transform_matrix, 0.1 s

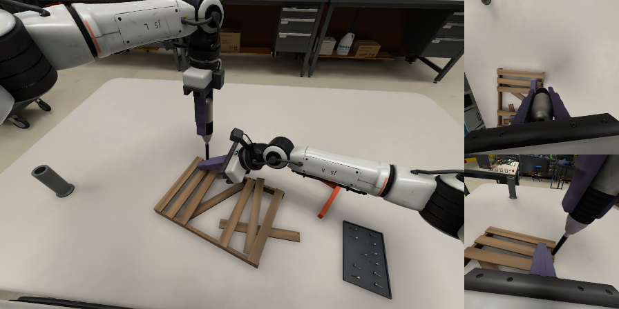R 505 143 47, 20 81 -55, 97 -24 0, 0. L 550 133 169, -9 9 -99, 99 -13 -10, 36. Base. Head 6 48. Camera 148 9 510, 67 7 -74, 11 -99 0
right matrix: 0.130 0.971 0.203 0.505 0.539 -0.241 0.807 0.143 0.832 0.005 -0.555 0.047; gripper: 0.000
left matrix: 0.136 0.986 -0.093 0.550 0.988 -0.129 0.085 0.133 0.072 -0.104 -0.992 0.169; gripper: 0.036
base: 0.000 0.000 0.000
head: 0.111 0.838

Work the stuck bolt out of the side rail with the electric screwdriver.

right matrix: 0.141 0.971 0.195 0.503 0.563 -0.240 0.791 0.140 0.815 -0.002 -0.580 0.034
left matrix: 0.138 0.984 -0.111 0.549 0.988 -0.128 0.092 0.132 0.076 -0.123 -0.990 0.173; gripper: 0.026
